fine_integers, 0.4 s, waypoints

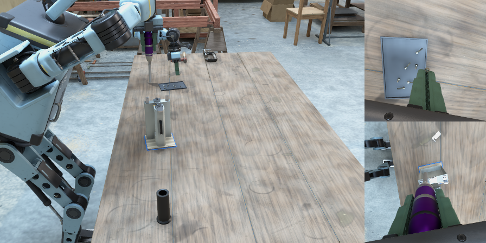R 452 4 392, -1 0 -100, 99 17 -1, 32. L 573 484 94, 9 -12 -99, 3 -99 12, 2. Base. Camera 533 -1383 831, 3 87 -49, 100 -4 -1
45157,381,39167,-20180,-23956,36,3199,57344,48381,9414,30199,478,1300,243,0,0,0

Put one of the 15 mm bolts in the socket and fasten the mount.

45130,361,39260,-20201,-23965,-70,26,54397,37921,19673,26774,-3457,5032,492,-1,-13,0
